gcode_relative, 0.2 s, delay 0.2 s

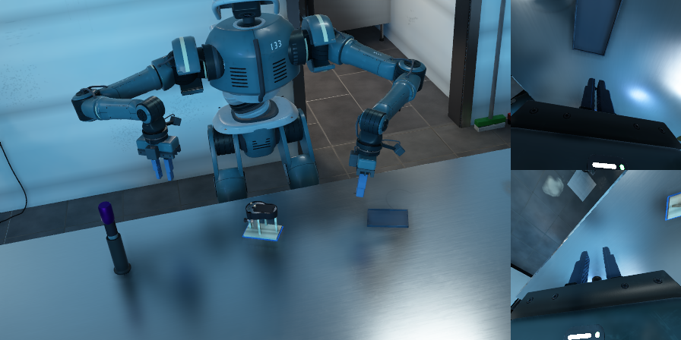R 372 -337 172, 0 0 -100, 52 85 0, 26. L 536 187 104, 8 -21 -97, 94 -32 14, 6. Base. Camera 1921 -257 1130, -84 10 -54, 18 98 -10

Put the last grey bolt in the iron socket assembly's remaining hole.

T2 G91 G1 X-6.0 Y-25.1 Z6.2 A-1.6 B-8.7 C-17.0 S0.0
